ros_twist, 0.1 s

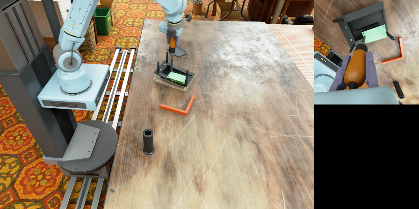R 570 83 997, 8 15 -99, 89 -46 0, 30. Base. Camera 569 -882 1508, -6 72 -69, 100 9 0

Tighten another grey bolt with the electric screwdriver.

twist: {linear: {x: 0.004, y: 0.020, z: -0.012}, angular: {x: 0.00, y: 0.00, z: 0.00}}
gripper: {position: 0.020}
cmd_vel: {linear: {x: 0.000, y: 0.000}, angular: {z: 0.00}}
